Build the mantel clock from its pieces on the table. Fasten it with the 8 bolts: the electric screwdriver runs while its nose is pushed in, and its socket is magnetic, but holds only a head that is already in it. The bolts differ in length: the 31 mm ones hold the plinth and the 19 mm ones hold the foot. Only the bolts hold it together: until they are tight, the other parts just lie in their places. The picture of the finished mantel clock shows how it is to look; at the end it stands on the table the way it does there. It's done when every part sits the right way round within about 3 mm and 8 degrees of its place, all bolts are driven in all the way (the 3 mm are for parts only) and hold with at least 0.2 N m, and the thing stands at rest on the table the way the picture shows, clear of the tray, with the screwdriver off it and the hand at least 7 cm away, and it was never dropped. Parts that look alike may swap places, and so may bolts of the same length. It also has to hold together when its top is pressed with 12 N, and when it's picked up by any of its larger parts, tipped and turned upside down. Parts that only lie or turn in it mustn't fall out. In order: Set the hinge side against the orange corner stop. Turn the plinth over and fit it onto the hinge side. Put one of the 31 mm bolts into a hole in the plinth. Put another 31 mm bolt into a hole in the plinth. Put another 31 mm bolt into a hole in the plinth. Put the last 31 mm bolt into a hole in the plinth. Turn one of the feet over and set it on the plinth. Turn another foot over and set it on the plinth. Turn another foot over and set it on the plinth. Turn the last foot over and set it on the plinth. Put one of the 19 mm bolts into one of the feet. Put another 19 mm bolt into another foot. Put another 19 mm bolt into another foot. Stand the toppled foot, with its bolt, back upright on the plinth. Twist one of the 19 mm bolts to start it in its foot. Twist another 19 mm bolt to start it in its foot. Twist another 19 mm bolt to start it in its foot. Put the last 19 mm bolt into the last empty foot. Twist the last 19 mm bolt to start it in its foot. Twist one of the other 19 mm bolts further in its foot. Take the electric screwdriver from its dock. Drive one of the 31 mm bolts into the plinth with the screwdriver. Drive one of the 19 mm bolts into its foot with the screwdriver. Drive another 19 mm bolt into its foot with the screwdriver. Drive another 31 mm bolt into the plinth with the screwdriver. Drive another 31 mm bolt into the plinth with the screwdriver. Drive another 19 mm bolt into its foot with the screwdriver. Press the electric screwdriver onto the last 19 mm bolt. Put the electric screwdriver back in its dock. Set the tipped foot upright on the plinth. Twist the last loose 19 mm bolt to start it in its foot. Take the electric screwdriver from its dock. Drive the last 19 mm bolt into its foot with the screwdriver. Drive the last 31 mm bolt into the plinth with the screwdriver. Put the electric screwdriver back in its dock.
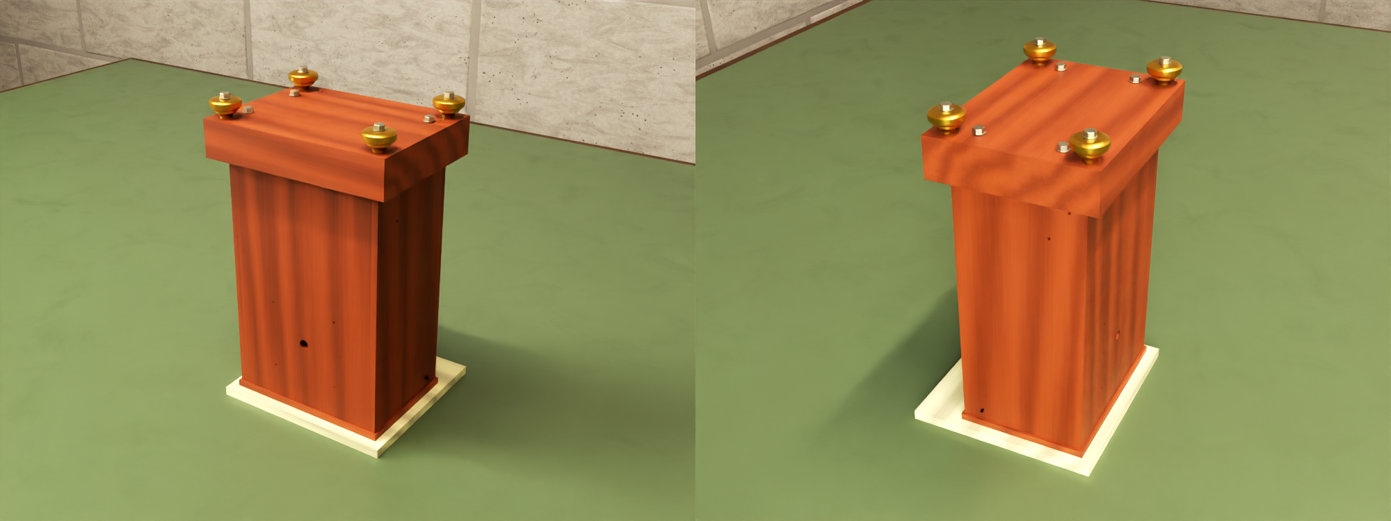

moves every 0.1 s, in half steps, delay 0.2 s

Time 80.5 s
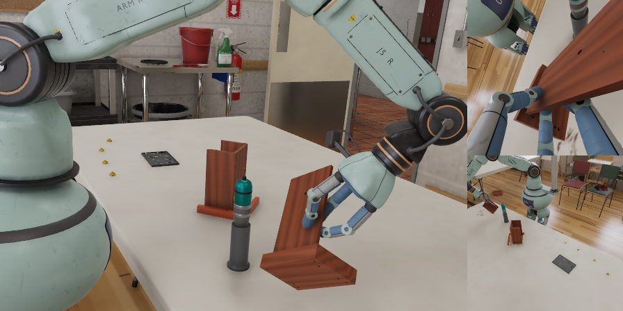C516 R541576423439579503577559524000t500489646i504505645m494505644e509477425

R515496546464502492500
R513504545466502491500
R513508546467502488500
R513510546466502486500
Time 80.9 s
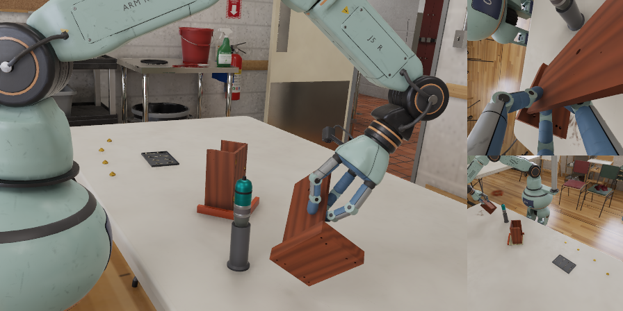C516 R545576433443580482581558507000t500489646i504505645m494505644e508477436

R513512546467502484500
R513516546468502481500
R513516546469504479500
R513518546471504478500
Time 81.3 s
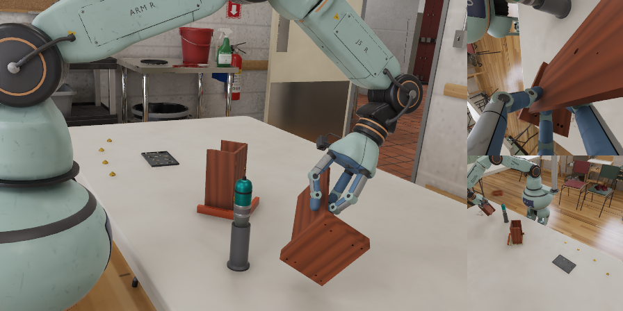C516 R548579442452580463587548491000t500489646i504504645m494505644e508481447

R513518546473502477500
R513518546474502474500
R511518545475504472500
R510516544477504473500
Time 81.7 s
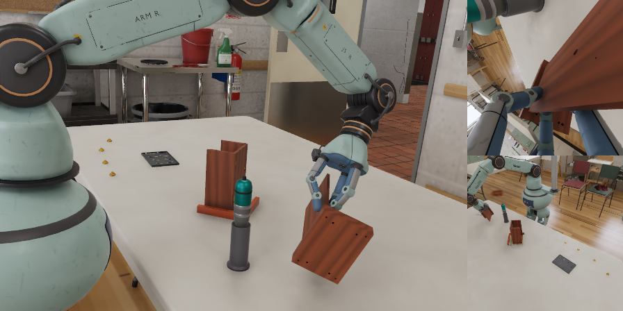C516 R552583452465577447594529480000t500489646i504504645m495505644e506486458

R511516541480504474500
R510516533485502476500
R508518525489502481500
R506522515493502488500
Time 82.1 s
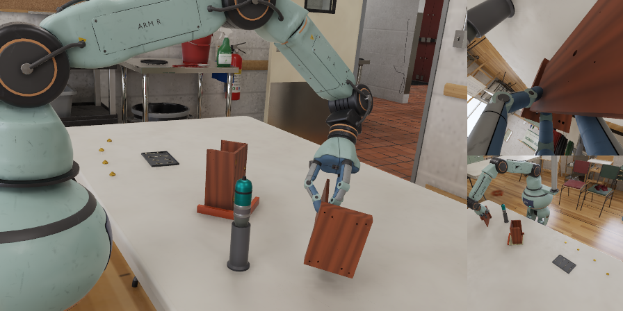C516 R554587460478574436597507475000t500489646i504504645m495505644e504491467

R503524507
R501516502
R500506500499498498500
hold
